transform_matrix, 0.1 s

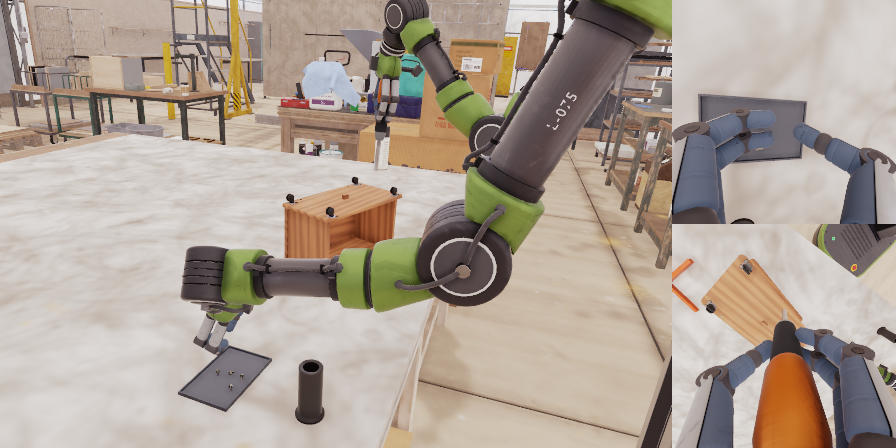R 603 -301 401, 2 13 -99, -71 70 8, 18, tips 0 -17 144, 12 20 146, -12 16 146. L 613 248 63, 35 -16 -92, 14 -96 22, 17, tips 0 18 130, 12 -16 130, -12 -16 130. Base. Camera 69 776 565, 48 -80 -35, -85 -53 4
right matrix: -0.701 -0.713 0.017 0.603 -0.705 0.697 0.127 -0.301 -0.102 0.077 -0.992 0.401; gripper: 0.018; thumb: 0.000 -0.017 0.144; index: 0.012 0.020 0.146; middle: -0.012 0.016 0.146
left matrix: 0.927 0.143 0.348 0.613 0.209 -0.965 -0.160 0.248 0.313 0.221 -0.924 0.063; gripper: 0.017; thumb: 0.000 0.018 0.130; index: 0.012 -0.016 0.130; middle: -0.012 -0.016 0.130
base: 0.000 0.000 0.000

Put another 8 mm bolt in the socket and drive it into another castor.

right matrix: -0.676 -0.737 0.019 0.610 -0.719 0.664 0.206 -0.234 -0.164 0.126 -0.978 0.403; gripper: 0.003; thumb: 0.000 0.002 0.135; index: 0.012 0.002 0.141; middle: -0.012 0.000 0.140
left matrix: 0.976 0.218 0.024 0.600 0.219 -0.976 -0.018 0.272 0.019 0.023 -1.000 0.045; gripper: 0.024; thumb: 0.000 0.021 0.130; index: 0.012 -0.020 0.130; middle: -0.012 -0.020 0.130
base: 0.000 0.000 0.001
